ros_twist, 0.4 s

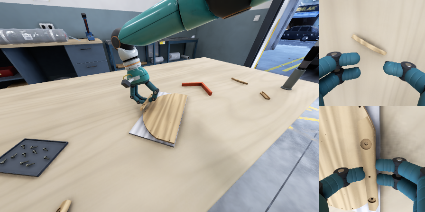R 535 -192 36, -24 -20 -95, 72 62 -31, 12, tips 0 -17 129, 12 12 130, -12 13 131. L 493 414 127, 1 0 -100, -100 -5 -1, 30, tips 0 24 129, 12 -23 130, -12 -23 131. Base. Head -30 36. Camera 184 -44 291, 70 -41 -59, -50 -86 0

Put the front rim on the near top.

right_twist: {linear: {x: 0.004, y: 0.001, z: -0.020}, angular: {x: -0.04, y: -0.03, z: -0.04}}
right_gripper: {position: 0.000}
right_thumb: {thumb_x: 0.000, thumb_y: 0.000, thumb_z: 0.000}
right_index: {index_x: 0.000, index_y: 0.000, index_z: 0.000}
right_middle: {middle_x: 0.000, middle_y: 0.000, middle_z: 0.000}
left_twist: {linear: {x: 0.000, y: 0.000, z: 0.000}, angular: {x: 0.00, y: 0.00, z: 0.00}}
left_gripper: {position: 0.030}
left_thumb: {thumb_x: 0.000, thumb_y: 0.000, thumb_z: 0.000}
left_index: {index_x: 0.000, index_y: 0.000, index_z: 0.000}
left_middle: {middle_x: 0.000, middle_y: 0.000, middle_z: 0.000}
cmd_vel: {linear: {x: 0.000, y: 0.000}, angular: {z: 0.000}}
head: {pan: 0.00, tilt: 0.00}
